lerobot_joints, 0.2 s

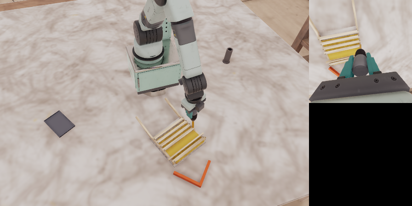R joints -2 30 7 121 12 33 -23, 383 63 195, -9 16 -98, -36 92 18, 36. Camera 901 -280 1010, -59 19 -78, 30 95 0
{"j1.pos": -2.3, "j2.pos": 30.0, "j3.pos": 7.0, "j4.pos": 120.8, "j5.pos": 11.9, "j6.pos": 33.4, "j7.pos": -23.1, "grip.pos": 38}

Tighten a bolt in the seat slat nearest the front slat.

{"j1.pos": 1.6, "j2.pos": 30.8, "j3.pos": 8.8, "j4.pos": 119.9, "j5.pos": 13.7, "j6.pos": 34.8, "j7.pos": -27.0, "grip.pos": 0}
